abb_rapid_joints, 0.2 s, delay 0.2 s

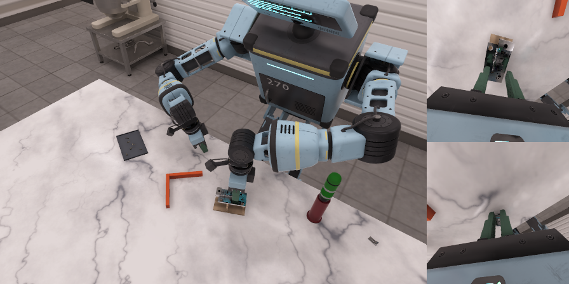R joints 79 47 -59 113 84 -96 -81, 404 -194 15, -26 22 -94, -64 -77 0, 12. L joints 127 14 -107 83 -81 76 2, 545 42 81, 0 -1 -100, -91 -42 0, 35. Torso joints 358. Base. Camera 990 261 798, -58 -40 -71, -58 81 1
T_ROB_R: MoveAbsJ [79.0,47.2,-59.0,113.0,84.4,-95.9,-81.3], vmax, fine, tool0;
T_ROB_R: g_MoveTo 11.8;
T_ROB_L: MoveAbsJ [127.4,14.4,-106.9,83.5,-81.4,75.6,2.0], vmax, fine, tool0;
T_ROB_L: g_MoveTo 35.0;
Set_torso [358.0];
Set_base [0.0,0.0,0.0];

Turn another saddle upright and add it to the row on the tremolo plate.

T_ROB_R: MoveAbsJ [79.4,47.2,-58.8,113.3,84.8,-96.2,-80.9], vmax, fine, tool0;
T_ROB_R: g_MoveTo 0.0;
